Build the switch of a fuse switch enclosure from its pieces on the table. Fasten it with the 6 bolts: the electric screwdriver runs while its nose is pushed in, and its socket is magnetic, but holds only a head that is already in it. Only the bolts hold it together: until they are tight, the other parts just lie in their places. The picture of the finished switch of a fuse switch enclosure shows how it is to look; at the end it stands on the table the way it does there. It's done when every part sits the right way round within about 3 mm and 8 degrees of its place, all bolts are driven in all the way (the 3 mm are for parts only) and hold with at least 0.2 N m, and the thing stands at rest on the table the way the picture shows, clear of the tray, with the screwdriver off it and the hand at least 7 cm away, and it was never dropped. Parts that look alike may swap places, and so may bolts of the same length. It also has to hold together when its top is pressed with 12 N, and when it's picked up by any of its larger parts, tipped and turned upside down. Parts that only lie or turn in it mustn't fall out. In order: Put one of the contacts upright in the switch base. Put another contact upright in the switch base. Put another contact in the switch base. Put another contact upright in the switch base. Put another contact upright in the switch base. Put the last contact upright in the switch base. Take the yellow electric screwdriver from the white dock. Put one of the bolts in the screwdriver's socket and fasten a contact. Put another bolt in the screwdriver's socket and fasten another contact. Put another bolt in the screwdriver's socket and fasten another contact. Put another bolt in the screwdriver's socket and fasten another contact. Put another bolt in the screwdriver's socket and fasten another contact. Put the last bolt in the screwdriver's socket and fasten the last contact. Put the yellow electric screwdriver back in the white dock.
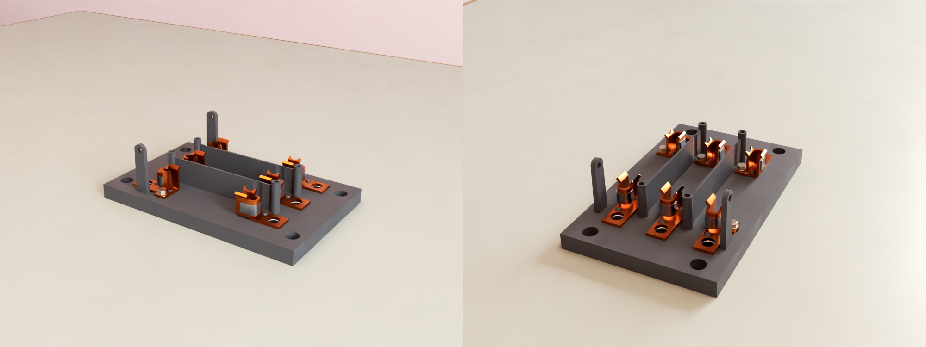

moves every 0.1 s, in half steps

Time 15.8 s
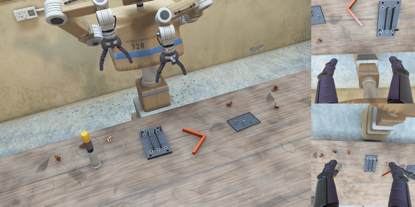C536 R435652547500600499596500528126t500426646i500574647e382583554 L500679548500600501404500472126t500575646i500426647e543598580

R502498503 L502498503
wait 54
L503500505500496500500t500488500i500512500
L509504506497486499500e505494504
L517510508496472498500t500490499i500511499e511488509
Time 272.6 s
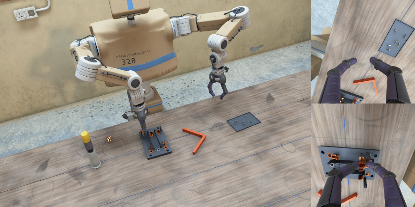C536 R459733512502600501471500596015t500483646i500515646e414631504 L559716548500600499572500430032t500524646i500476647e591627585

R497528499
R496526501
R496520501
R496512501
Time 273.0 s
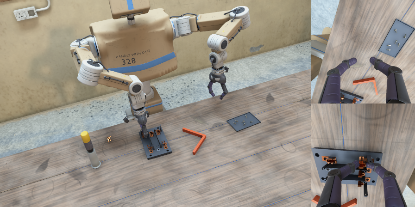C536 R459739512502600501471500596015t500483646i500515646e415635504 L559716548500600499572500430032t500524646i500476647e591627585

R496506501
hold
R498498501
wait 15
R498498501
hold
hold
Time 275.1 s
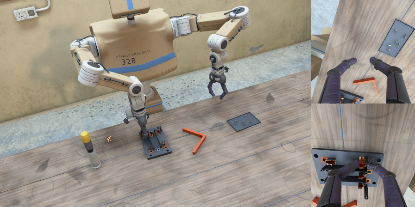C536 R459740512502600500471500596015t500483646i500515646e415636504 L559716548500600499572500430032t500524646i500476647e591627585

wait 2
R497500502
R497502502
R497502502502502499500
R499502503
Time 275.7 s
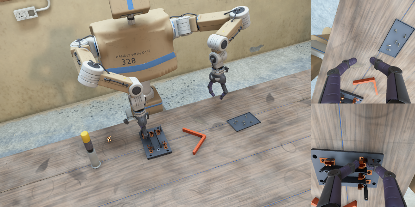C536 R459740512503600501472500596015t500483646i500515646e415637504 L559716548500600499572500430032t500524646i500476647e591627585

R499502503t500503499
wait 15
Rt500502500i500498500
Rt500501500i500499500
Rt500498500i500502500
Rt500495500i500504500
Rt500493500i500507500
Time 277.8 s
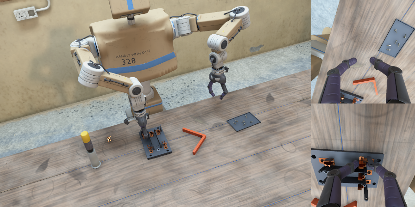C536 R459741512503600501472500596019t500481646i500517646e415637504 L559716548500600499572500430032t500524646i500476647e591627585

Rt500495500
Rt500498500
hold
hold
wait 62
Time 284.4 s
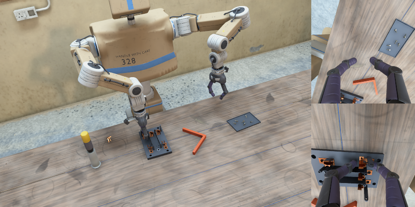C536 R459741512503600501472500596030t500477646i500523647e415637504 L559716548500600499572500430032t500524646i500476647e591627585

R497492502
R497484502
R496468501
R496454501i500499500
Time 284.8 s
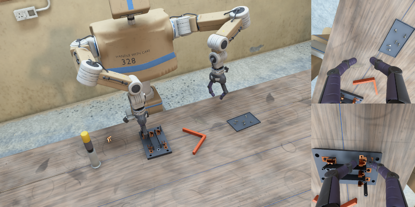C536 R459737512503600501472500596030t500477646i500523647e414635504 L559716548500600499572500430032t500524646i500476647e591627585

R496446501500498500500t500503499i500495499
R493444507501494502500
R483450521504482502500t500500501i500501500
R469460536509466503500t500499501
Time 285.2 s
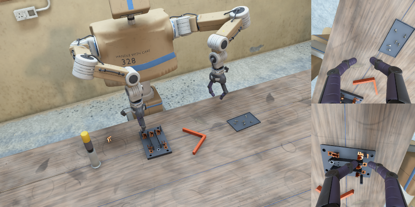C536 R457726515502600503463498593026t500478646i500520646e411627504 L559716548500600499572500430032t500524646i500476647e591627585

R451476552515448504500i500503501e483472500
R435488565519432507500
R429494570522424504500
R424498566526422502500
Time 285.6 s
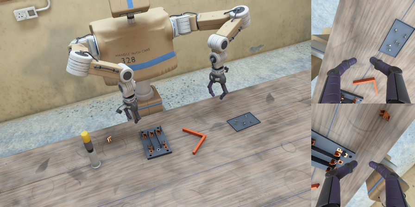C536 R444724528494599515424486564028t500478646i500522647e407623503 L559717548500600499572500430032t500524646i500476647e591626585

R422498545524426500500
R421498522526430499500
R418502493528428495500
R422508466532428493500
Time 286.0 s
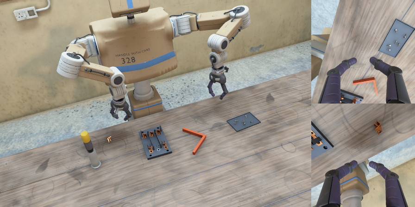C536 R427725531485595529403480514028t500478646i500522647e398623502 L559716548500600499572500430032t500524646i500476647e591626585

R433518439532426490500e460532491
R447528425533428488500e482552491
R455538422534432486500e507556493
R462542429530440487500e531550496
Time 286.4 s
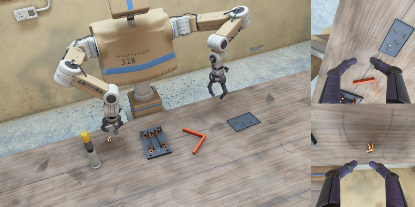C536 R416731516476588542407492463028t500478646i500522647e393631500 L559717548500600499572499430032t500524646i500476647e591627585

R470542452522456490500 Le499498496
R480536475512470492500e529540500
R487530495505484497500
R492522506502494499500
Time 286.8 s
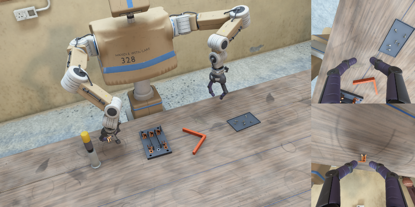C536 R412738511472585545415500447028t500478646i500522647e398639500 L559716548500600499572500430032t500524646i500476647e591626585

R496508505
hold
hold
R498498501
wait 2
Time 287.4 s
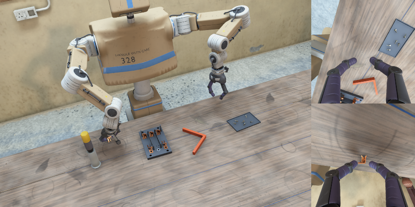C536 R412739511472585545416500446028t500478646i500522647e398640500 L559716548500600499572500430032t500524646i500476647e591626585

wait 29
R495502503
R493506504
R492514510
R490520514497502499500
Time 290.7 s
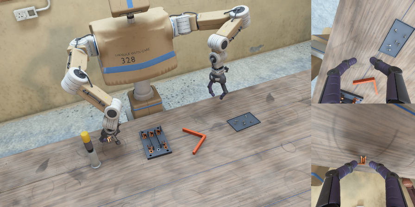C536 R412740512472585545416500446028t500478646i500522647e398641500 L559716548500600499572500430032t500524646i500476647e591626585

R491520516e488524501
R493516512
R494510506
hold
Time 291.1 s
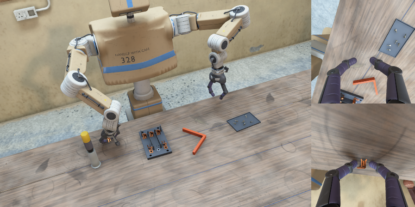C536 R410745514472585544415500447028t500478646i500522647e396645500 L559716548500600499572500430032t500524646i500476647e591626585

hold
Rt500503500i500497500
Rt500505500i500494500
Rt500505500
Rt500505500i500494500
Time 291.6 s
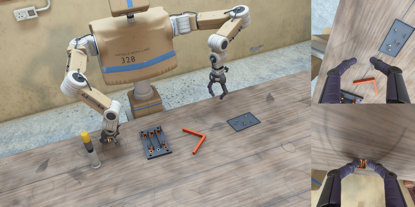C536 R410745514472585544415500447021t500481646i500519647e396645500 L559716548500600499572500430032t500524646i500476647e591626585

Rt500505500i500494500
Rt500505500i500494500
Rt500505500i500494500
Rt500501499i500498499
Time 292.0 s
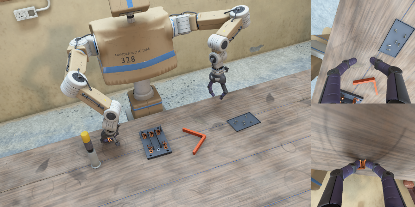C536 R410745514472585544415500447009t500487647i500513648e396645500 L559716548500600499572500430032t500524646i500476647e591626585

Rt500504498i500493497
Ri500492496
Rt500505498
hold
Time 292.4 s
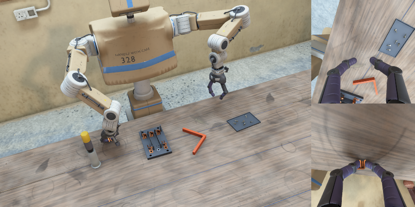C536 R410745514472585544415500447008t500487646i500512646e396645500 L559716548500600499572500430032t500524646i500476647e591626585

Ri500494498
hold
hold
hold
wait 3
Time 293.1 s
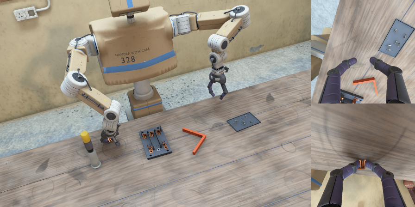C536 R410745514472585544415500447008t500487646i500512647e396645500 L559716548500600499572500430032t500524646i500476647e591626585

R498492504
R498486504
R498474501500502500500
R498464501498504501500
